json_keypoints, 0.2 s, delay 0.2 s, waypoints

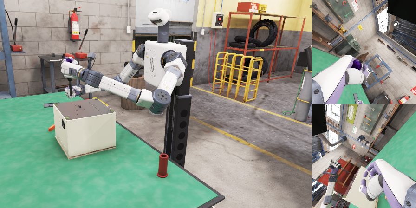R 588 -130 196, -19 96 20, 98 18 3, 0, tips 18 36 107, 18 58 108, 6 43 74, -10 40 66, -21 39 60. L 653 137 425, -11 -99 10, -99 10 -11, 0, tips 35 -64 103, 20 -37 69, 5 -36 68, -9 -32 64, -21 -30 62. Base. Camera 834 1456 655, -44 -84 -32, -89 45 5
{"right": {"points": [610.6, -245.1, 171.5, 578.3, -131.6, 195.3, 598.0, -127.9, 196.0], "thumb": [17.7, 36.2, 106.8], "index": [18.3, 58.0, 107.8], "middle": [6.4, 43.2, 73.9], "ring": [-9.7, 39.8, 66.3], "little": [-21.0, 39.2, 59.7]}, "left": {"points": [666.3, 255.6, 412.6, 643.3, 137.9, 423.6, 663.1, 136.0, 425.8], "thumb": [35.4, -63.7, 102.6], "index": [19.8, -37.0, 68.7], "middle": [5.4, -35.8, 68.4], "ring": [-9.1, -31.8, 64.1], "little": [-21.4, -30.4, 61.9]}, "base": [0.0, 0.0, 0.000]}

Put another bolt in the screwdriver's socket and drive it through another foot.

{"right": {"points": [610.6, -245.3, 171.4, 578.3, -131.7, 195.2, 597.9, -128.0, 195.9], "thumb": [17.6, 36.2, 106.8], "index": [18.3, 57.5, 108.4], "middle": [6.3, 43.1, 74.0], "ring": [-9.6, 39.9, 65.3], "little": [-21.6, 39.0, 59.1]}, "left": {"points": [695.0, 348.0, 418.7, 683.4, 228.7, 429.7, 703.3, 228.6, 431.9], "thumb": [33.9, -65.2, 102.0], "index": [21.1, -45.0, 57.8], "middle": [5.0, -45.9, 57.5], "ring": [-10.4, -42.8, 52.6], "little": [-21.7, -41.2, 46.0]}, "base": [-0.1, -0.3, 0.000]}
